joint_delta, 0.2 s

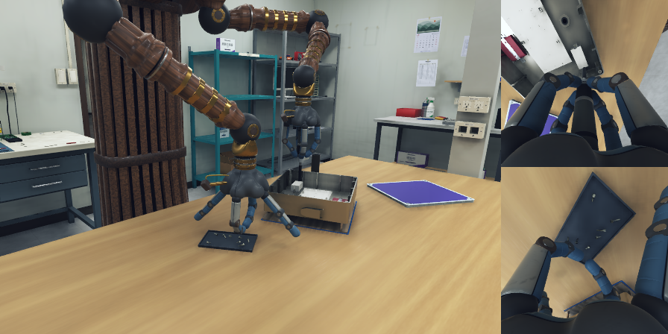R joints 27 78 -126 94 72 -55 -37, 599 -87 793, 0 0 -100, -40 91 0, 10, tips 0 -15 163, 145 0 159, 0 15 163, -146 0 157. L joints 65 94 -127 127 68 -59 112, 475 335 930, 0 1 -100, -71 -71 -1, 22, tips 0 20 178, 21 0 178, 0 -22 177, -21 0 177. Torso joints 460. Base. Camera 1220 -706 1198, -67 70 -25, 72 70 1

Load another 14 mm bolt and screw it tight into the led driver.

R500500500500500500500499t500500500i502500499m500500500r500500500 L501500501502499500501485t500476484i466500476m501533476r534500476 B500500500
